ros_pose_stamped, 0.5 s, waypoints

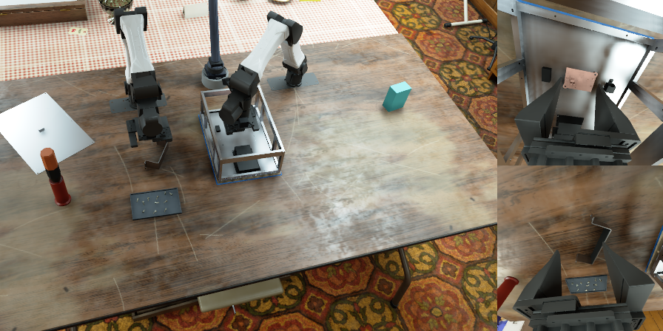R 294 -300 844, -1 0 -100, 0 100 0, 75. L 260 4 805, -10 1 -100, 3 100 1, 61. Camera 1401 -410 2071, -58 25 -78, 29 95 9
right_pose: {position: {x: 0.2944, y: -0.2996, z: 0.8439}, orientation: {x: -0.002, y: -1.000, z: 0.000, w: 0.003}}
right_gripper: {position: 0.0750}
left_pose: {position: {x: 0.2604, y: 0.0035, z: 0.8048}, orientation: {x: -0.015, y: -0.999, z: -0.006, w: 0.049}}
left_gripper: {position: 0.0613}

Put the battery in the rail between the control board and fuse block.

right_pose: {position: {x: 0.2942, y: -0.2998, z: 0.8439}, orientation: {x: -0.003, y: -1.000, z: 0.001, w: 0.003}}
left_pose: {position: {x: 0.3085, y: 0.0281, z: 0.9034}, orientation: {x: 0.138, y: -0.974, z: 0.159, w: 0.081}}
